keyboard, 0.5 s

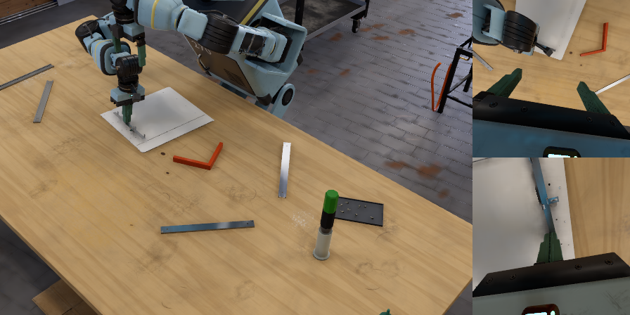R -352 1243 1703, -11 99 -9, -76 -14 -64, 0. L -303 935 1614, 0 100 0, 72 0 -69, 110. Base. Camera 2036, 2 64 77, 100 -3 0

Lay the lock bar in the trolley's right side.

R> d1 f5 w1 x1
